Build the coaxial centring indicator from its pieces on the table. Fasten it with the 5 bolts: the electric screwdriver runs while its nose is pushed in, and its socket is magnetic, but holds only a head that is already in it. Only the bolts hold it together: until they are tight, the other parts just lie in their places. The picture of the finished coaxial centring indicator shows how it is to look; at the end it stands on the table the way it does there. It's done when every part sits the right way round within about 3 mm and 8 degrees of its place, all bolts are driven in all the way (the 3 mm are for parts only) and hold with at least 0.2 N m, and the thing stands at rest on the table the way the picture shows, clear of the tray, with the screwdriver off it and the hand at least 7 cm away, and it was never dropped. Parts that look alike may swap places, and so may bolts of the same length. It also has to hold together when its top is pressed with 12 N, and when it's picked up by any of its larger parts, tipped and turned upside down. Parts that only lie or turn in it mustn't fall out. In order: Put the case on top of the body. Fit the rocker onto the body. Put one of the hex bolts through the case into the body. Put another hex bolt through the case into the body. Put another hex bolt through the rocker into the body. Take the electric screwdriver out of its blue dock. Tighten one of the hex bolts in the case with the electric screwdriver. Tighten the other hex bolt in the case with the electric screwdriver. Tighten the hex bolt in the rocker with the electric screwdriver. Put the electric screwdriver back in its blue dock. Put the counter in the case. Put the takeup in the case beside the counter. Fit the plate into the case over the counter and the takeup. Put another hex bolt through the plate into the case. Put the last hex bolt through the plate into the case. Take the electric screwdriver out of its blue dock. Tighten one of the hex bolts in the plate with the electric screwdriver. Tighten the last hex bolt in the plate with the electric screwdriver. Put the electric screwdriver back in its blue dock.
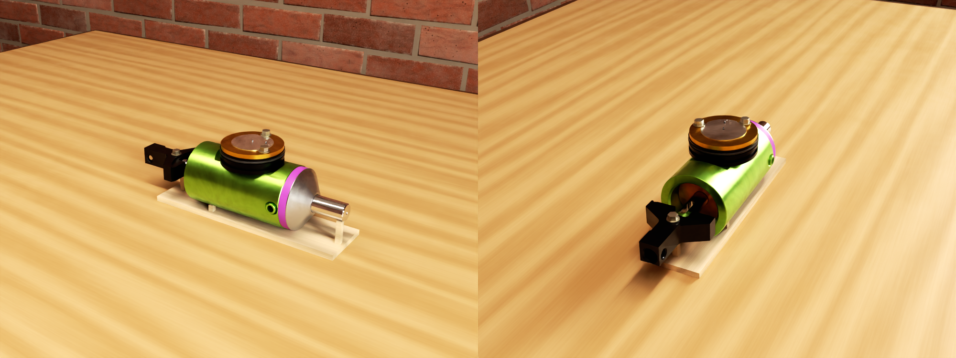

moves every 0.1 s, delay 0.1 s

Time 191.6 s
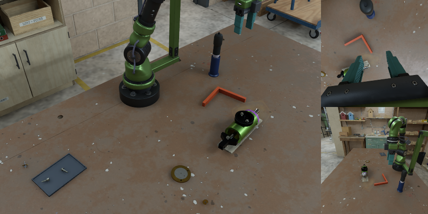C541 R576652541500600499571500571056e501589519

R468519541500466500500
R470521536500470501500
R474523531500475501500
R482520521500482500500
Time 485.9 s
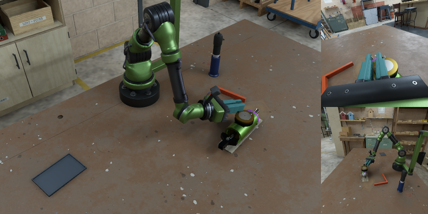C541 R571685470592518536537496407012e497603477

R509474531481495508539
R511477539475493510500
R511479544472491511500
R508480546472489511500
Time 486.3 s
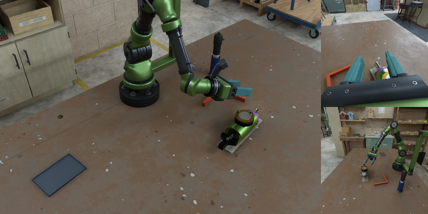C541 R575674484585540535547474415056e492589503

R505483548473487512500
R503486548474486512500
R501487545476486511500
R498488543479486511500
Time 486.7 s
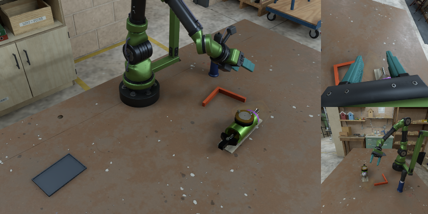C541 R577667505569566528567455441056e480586522

R497491541482486511500
R496493539483485511500
R493493539483484512500
R491493541484483513500
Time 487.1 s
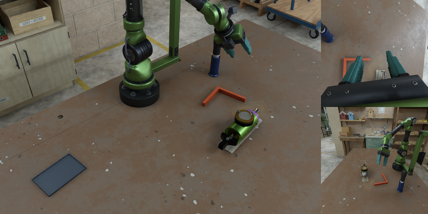C541 R576664522552583521584455470056e476586527

R488494543484481515500
R485495545484478516500
R481497547485477517500
R479500546486477518500
